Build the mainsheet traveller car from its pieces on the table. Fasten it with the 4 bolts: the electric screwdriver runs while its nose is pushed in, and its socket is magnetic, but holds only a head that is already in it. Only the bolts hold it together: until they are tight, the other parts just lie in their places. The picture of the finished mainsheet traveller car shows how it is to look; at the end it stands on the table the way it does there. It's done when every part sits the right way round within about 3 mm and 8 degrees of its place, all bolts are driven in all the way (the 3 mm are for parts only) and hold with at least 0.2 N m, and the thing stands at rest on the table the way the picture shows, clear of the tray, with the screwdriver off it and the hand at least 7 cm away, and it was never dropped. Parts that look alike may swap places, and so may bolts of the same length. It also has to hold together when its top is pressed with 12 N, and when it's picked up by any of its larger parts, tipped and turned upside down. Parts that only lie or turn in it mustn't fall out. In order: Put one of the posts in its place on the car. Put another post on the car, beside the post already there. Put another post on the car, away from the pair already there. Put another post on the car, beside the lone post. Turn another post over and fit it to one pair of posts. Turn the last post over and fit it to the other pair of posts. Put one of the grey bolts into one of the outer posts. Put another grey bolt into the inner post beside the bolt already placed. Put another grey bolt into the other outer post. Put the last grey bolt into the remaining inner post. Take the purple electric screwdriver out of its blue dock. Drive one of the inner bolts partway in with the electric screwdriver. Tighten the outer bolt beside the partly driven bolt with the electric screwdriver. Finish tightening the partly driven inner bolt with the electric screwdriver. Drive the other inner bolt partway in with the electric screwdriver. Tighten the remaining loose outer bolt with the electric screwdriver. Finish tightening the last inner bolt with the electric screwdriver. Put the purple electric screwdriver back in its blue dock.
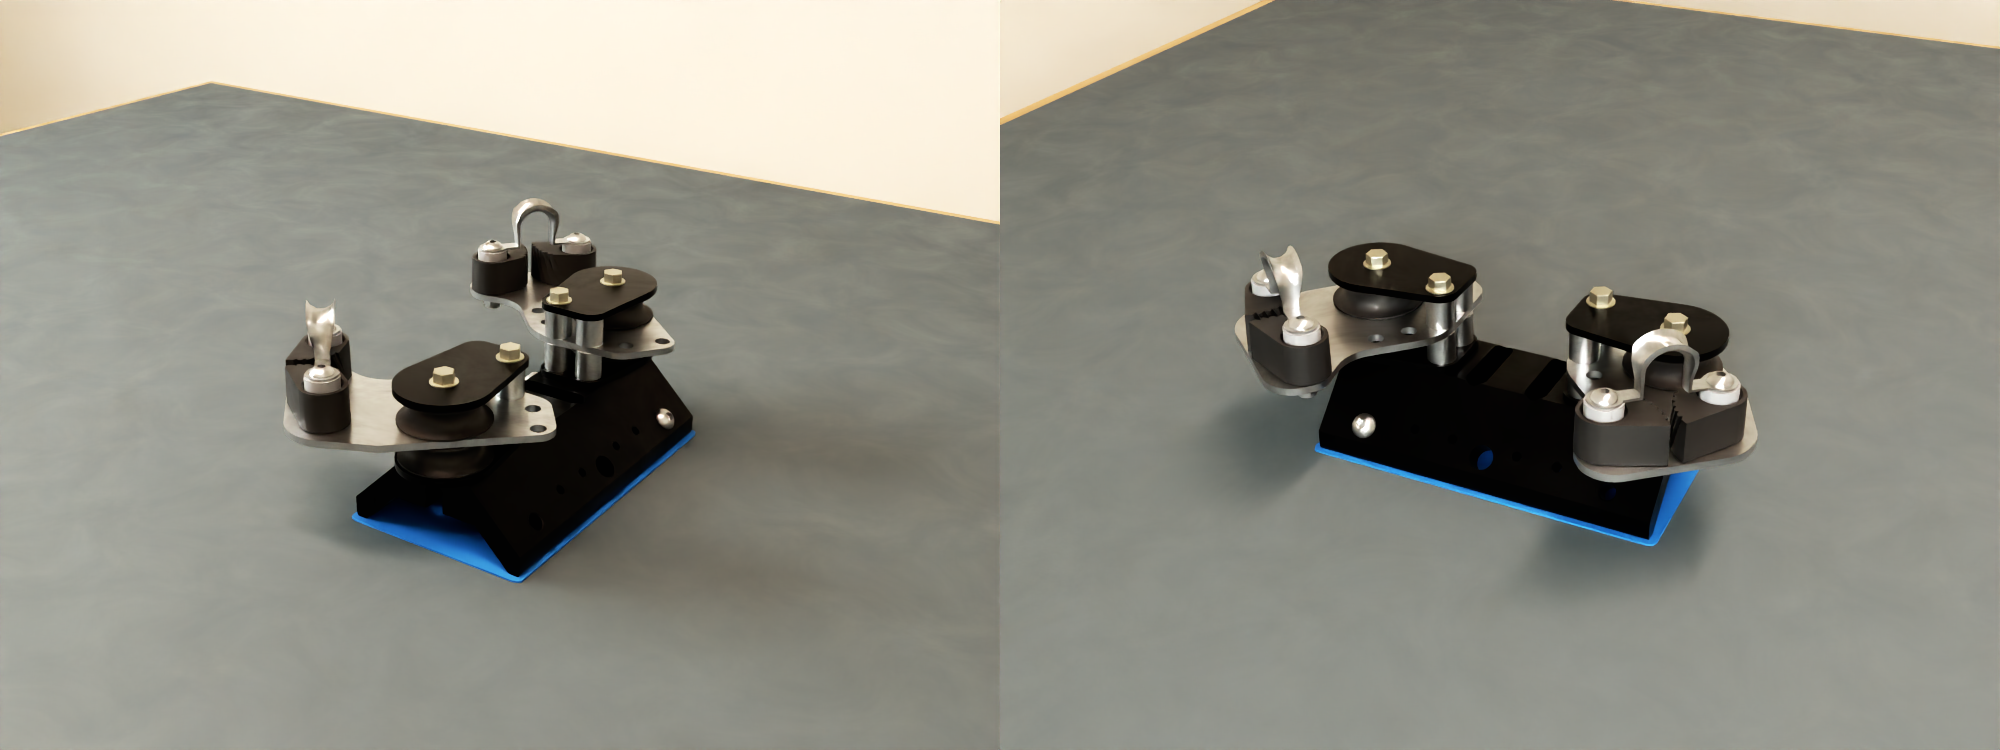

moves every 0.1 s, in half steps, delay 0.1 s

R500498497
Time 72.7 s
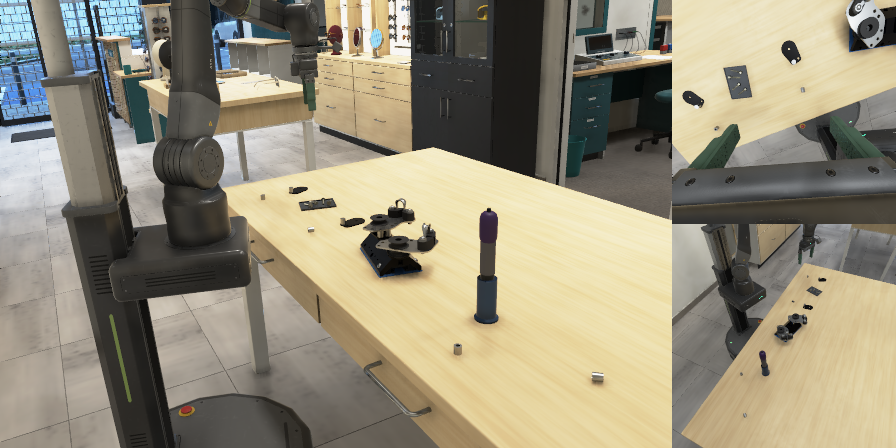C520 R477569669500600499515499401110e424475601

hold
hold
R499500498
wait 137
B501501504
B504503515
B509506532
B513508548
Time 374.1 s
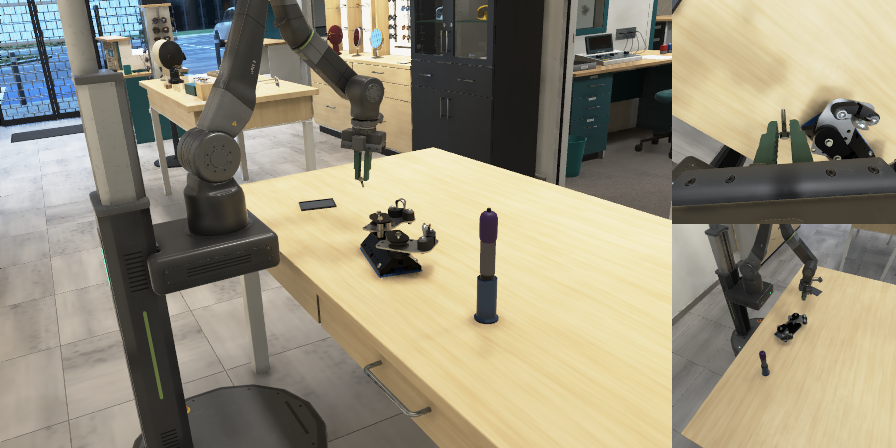C520 R512614633489599494591508459013e462485620

R536492394469506512500
R536498394467506513500
R535502393467508513500
R534508396467508513500
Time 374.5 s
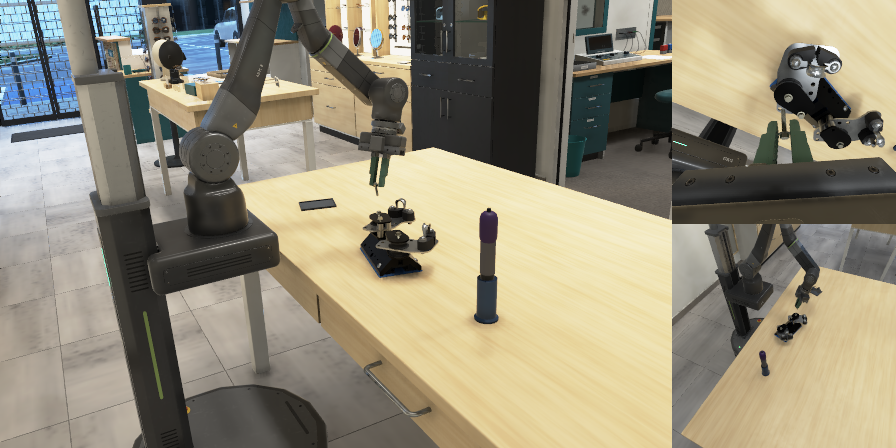C520 R521614610478594472588506452013e473489617

R534514396464508513500
R529520405466508512500
R522522421470506511500
R513524446476504509500
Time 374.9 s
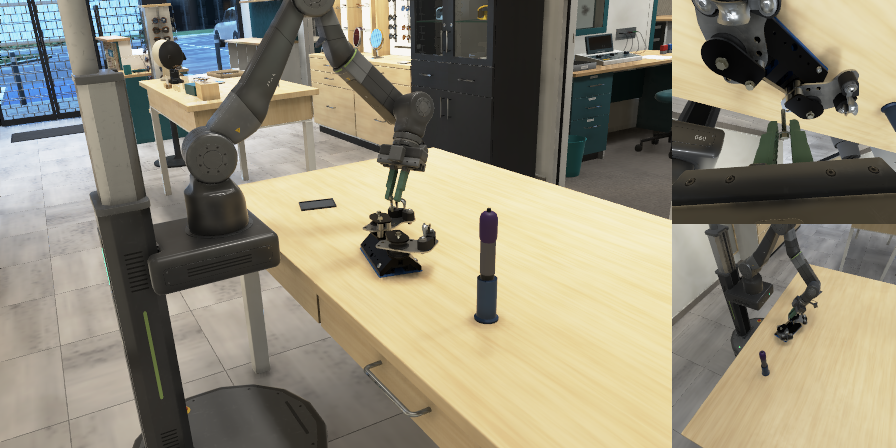C520 R527617592469584455585502447013e484496615

R506528472485504507500
R500528487493502503500
R499526496
R497516500
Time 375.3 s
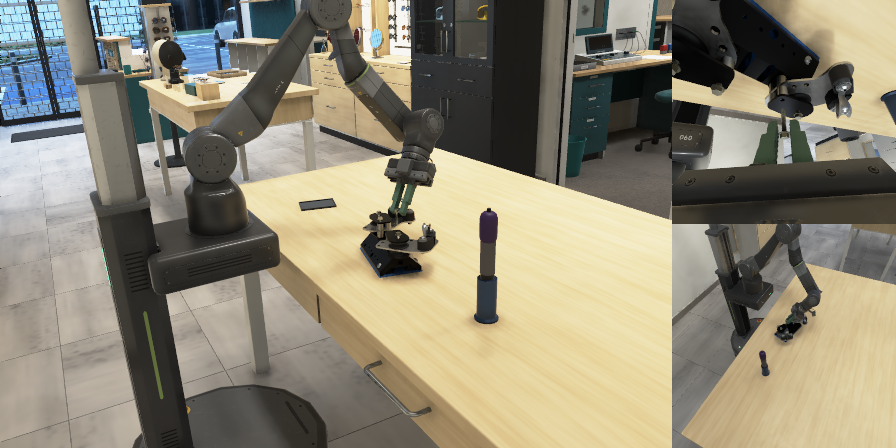C520 R529624586465577447583500445013e494505616

hold
R497500500
hold
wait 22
R498504501
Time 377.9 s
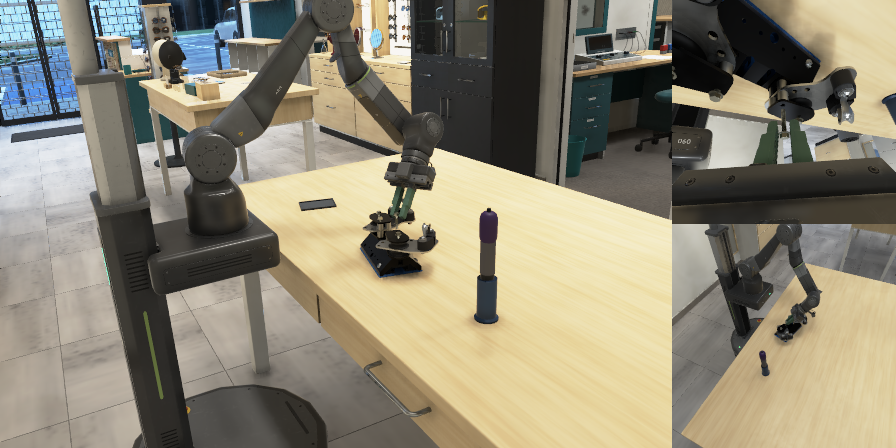C520 R529624586465577447583500445013e494505616

R500508503
R498506501
R497502500
hold
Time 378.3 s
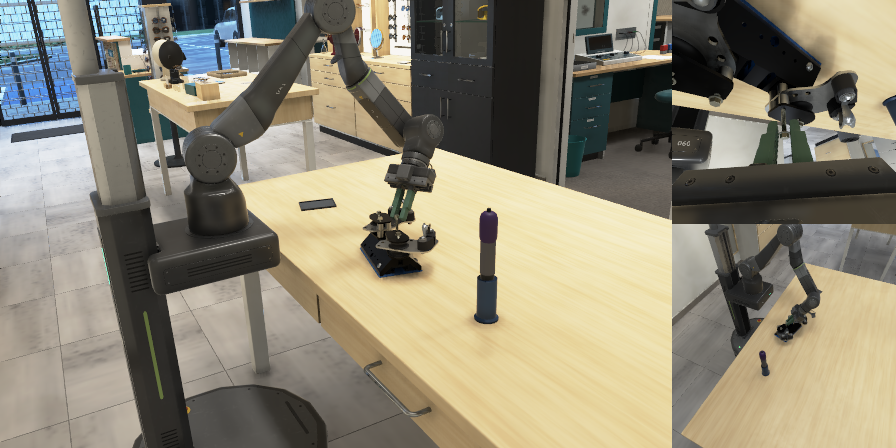C520 R529626587465577447583500445013e495506616

R497500500
R496500498
R497500497
hold
R501500502
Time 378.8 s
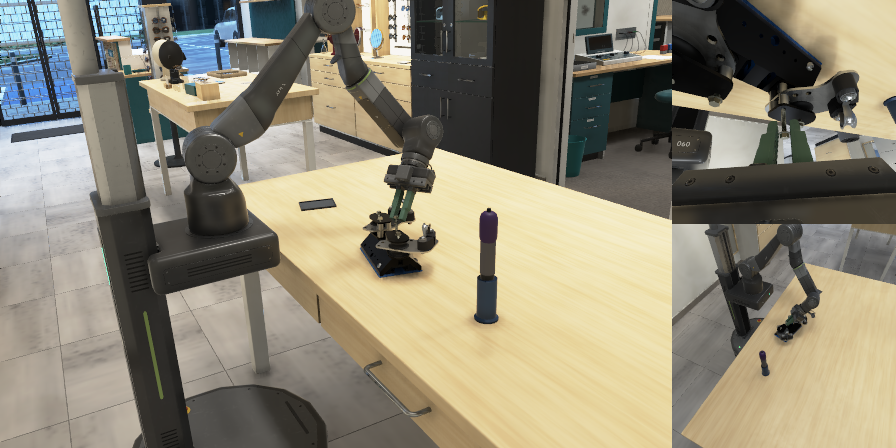C520 R529626586465577447583500445013e495506616

hold
R498500504
hold
R496498501
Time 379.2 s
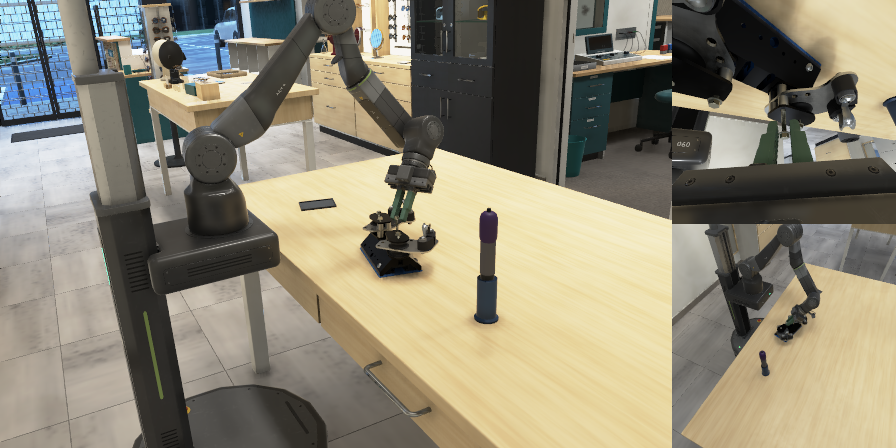C520 R529626587465577447583500445013e495507616

R496498498
R497498497
hold
R502500499
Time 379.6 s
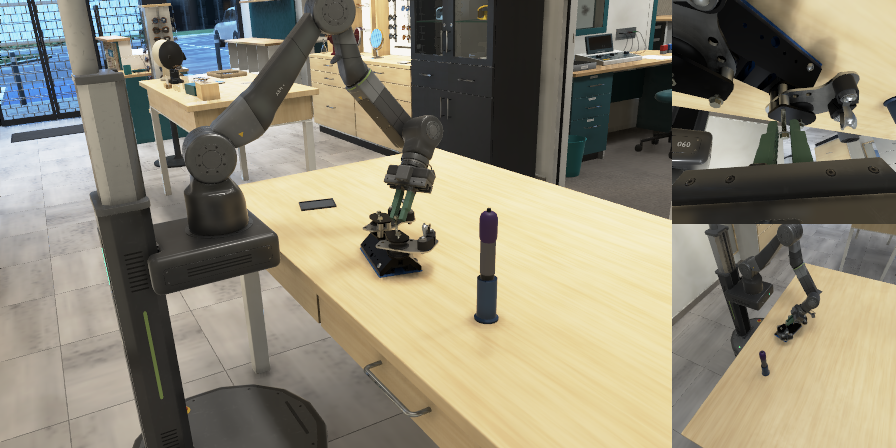C520 R529626587465578447583500445013e495506616

hold
hold
R498498501
R497498503
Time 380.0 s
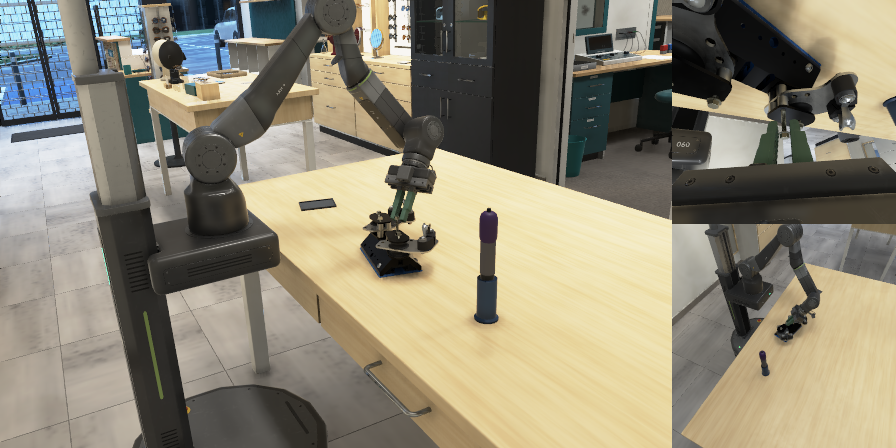C520 R529626587465577447583500445013e496507616

hold
hold
hold
hold
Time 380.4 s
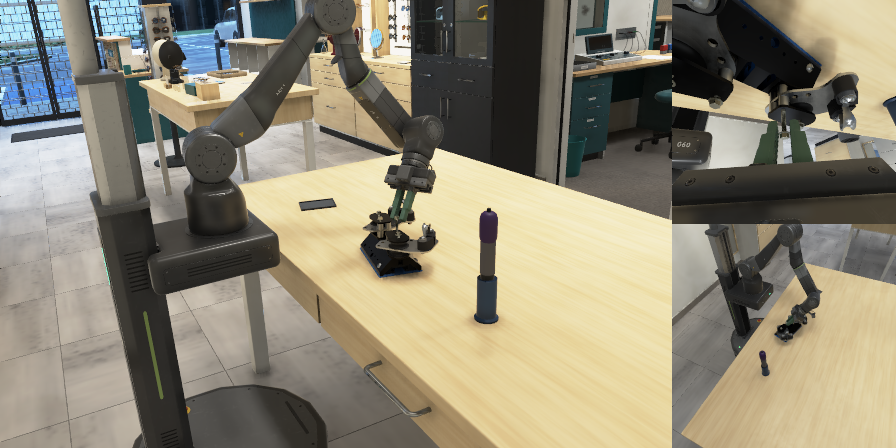C520 R529626587465577447583500445013e495507616

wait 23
R499500498
hold
R499500498
R499500498
hold
